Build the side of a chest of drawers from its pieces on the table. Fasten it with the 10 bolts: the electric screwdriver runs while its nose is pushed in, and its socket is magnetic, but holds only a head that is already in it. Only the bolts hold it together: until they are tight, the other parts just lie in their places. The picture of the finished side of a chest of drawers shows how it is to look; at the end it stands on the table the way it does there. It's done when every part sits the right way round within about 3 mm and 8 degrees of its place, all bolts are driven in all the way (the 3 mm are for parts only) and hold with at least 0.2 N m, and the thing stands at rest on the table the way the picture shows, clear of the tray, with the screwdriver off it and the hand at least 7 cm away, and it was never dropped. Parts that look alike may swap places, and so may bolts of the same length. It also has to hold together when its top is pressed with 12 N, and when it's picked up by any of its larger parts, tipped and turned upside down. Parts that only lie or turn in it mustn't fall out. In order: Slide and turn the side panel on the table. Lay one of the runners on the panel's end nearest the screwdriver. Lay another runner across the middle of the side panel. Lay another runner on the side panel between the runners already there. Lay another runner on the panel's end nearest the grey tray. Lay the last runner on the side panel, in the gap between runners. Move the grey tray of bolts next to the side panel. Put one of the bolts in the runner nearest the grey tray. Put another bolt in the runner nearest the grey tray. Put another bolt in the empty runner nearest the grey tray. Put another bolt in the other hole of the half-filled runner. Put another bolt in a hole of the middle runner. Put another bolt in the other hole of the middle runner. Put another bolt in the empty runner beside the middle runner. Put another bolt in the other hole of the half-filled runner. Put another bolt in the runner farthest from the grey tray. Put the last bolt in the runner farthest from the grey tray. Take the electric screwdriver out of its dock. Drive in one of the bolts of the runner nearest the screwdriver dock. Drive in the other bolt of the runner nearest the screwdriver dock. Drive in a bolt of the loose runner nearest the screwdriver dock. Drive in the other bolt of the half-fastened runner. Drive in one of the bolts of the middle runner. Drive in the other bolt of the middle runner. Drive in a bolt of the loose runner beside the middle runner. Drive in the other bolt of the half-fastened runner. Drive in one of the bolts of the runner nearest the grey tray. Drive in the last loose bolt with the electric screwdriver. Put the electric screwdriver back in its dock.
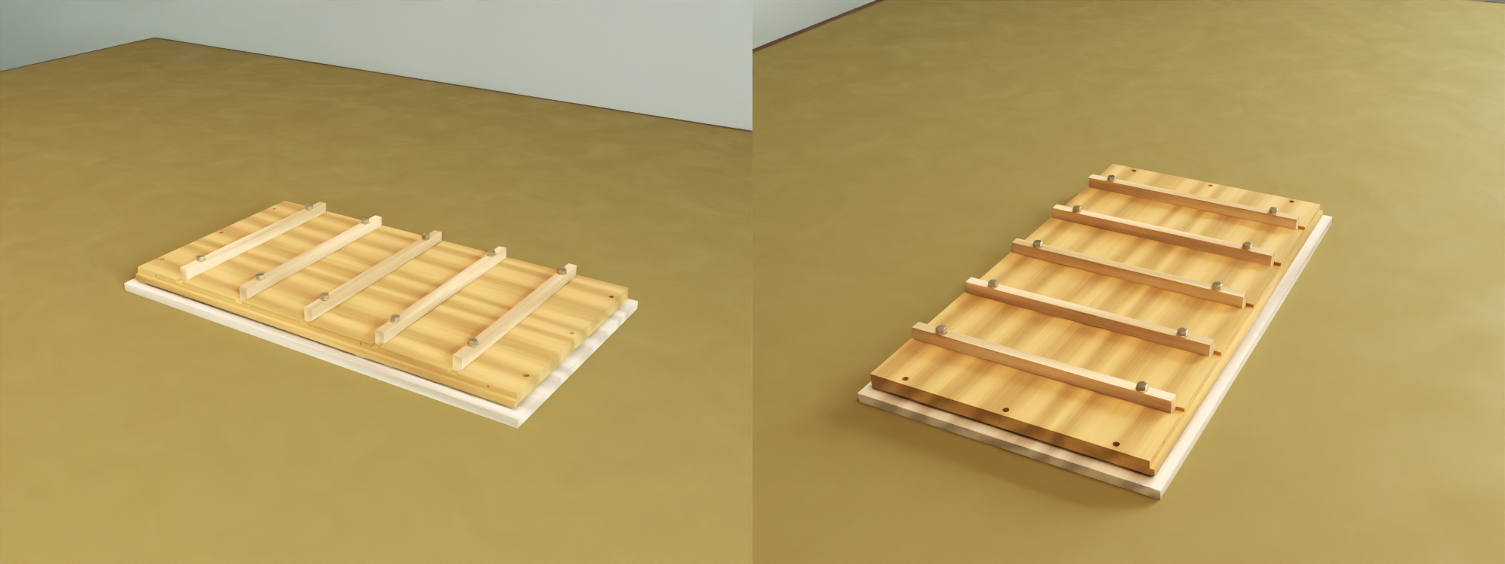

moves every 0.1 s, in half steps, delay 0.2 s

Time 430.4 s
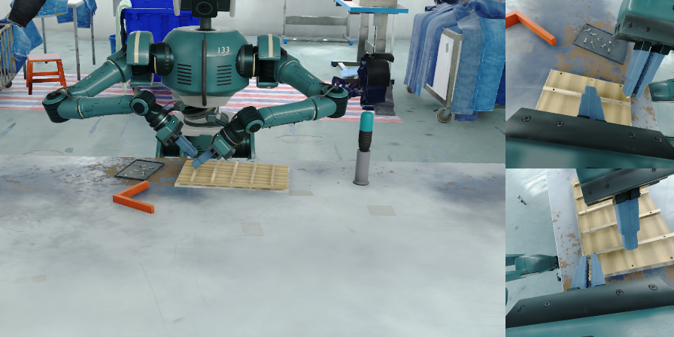C521 R458666719570571499492506400006e351639746 L459669700426567505508502600000e563627738

hold
hold
L500506500
hold
hold
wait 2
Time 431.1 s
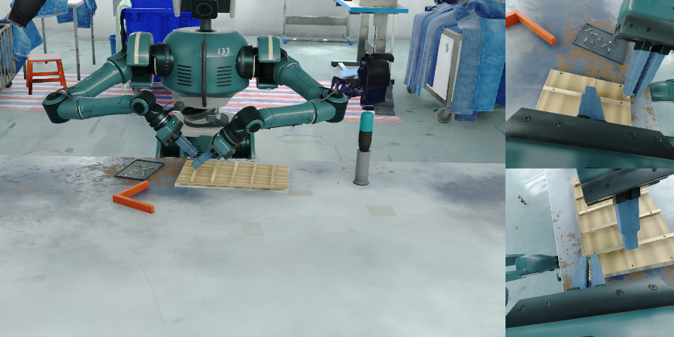C521 R458666719570571499492506400006e351639746 L460669700426567505508501600000e563631739

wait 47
R502500498
R503502494
R506502491500498500500
R510500490
R510500490
R508500491
hold
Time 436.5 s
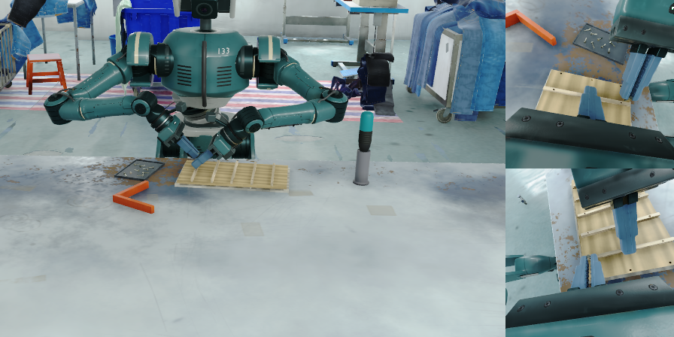C521 R459666717570571499493506400006e354640744 L460669700426567505508501600000e563630739

R500500498
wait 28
R500502500
R502504500
R502504500
R500504500
